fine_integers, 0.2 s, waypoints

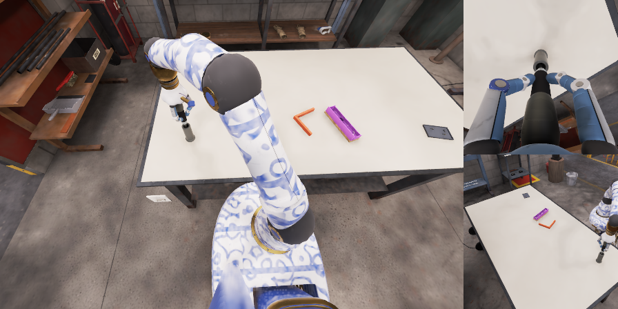R 492 329 170, 1 1 -100, -31 95 0, 23, tips 0 -19 146, 17 9 146, -16 11 146. Base. Camera 6 148 700, 48 -2 -88, -5 -100 0
49156,32887,17046,-4856,30944,69,2265,0,-1889,14618,1719,883,14589,-1620,1131,14644,0,0,0

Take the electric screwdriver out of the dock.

49046,32893,19990,-4850,30952,64,791,0,478,13351,-1047,-541,12690,1098,-796,12644,0,23,0
